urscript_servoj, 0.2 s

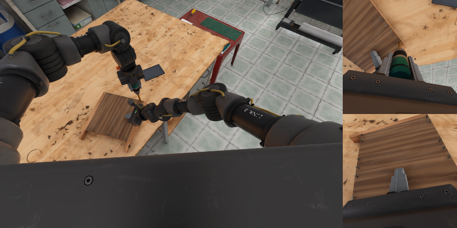R joints 53 -10 -120 52 0 -7 -106, 475 218 47, 25 74 -63, 95 -32 0, 0. L joints 75 14 -94 67 -78 -10 -18, 576 150 175, 0 0 -100, 34 -94 0, 35. Torso joints 883. Base. Camera 108 -5 797, 44 -3 -90, -6 -100 0
servoj([0.9176, -0.1774, -2.0868, 0.9126, 0.0030, -0.1160, -1.8566]) # right
rq_move(255) # right
servoj([1.3174, 0.2507, -1.6334, 1.1641, -1.3571, -0.1710, -0.3206]) # left
rq_move(173) # left
set_torso([0.883])
set_base([0.000, 0.000, 0.0000])

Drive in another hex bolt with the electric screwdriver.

servoj([0.9139, -0.1864, -2.0886, 0.8895, -0.0147, -0.1063, -1.8509]) # right
servoj([1.3225, 0.2498, -1.6439, 1.1553, -1.3488, -0.1542, -0.3264]) # left
rq_move(209) # left
set_torso([0.880])
set_base([0.000, 0.000, -0.0005])
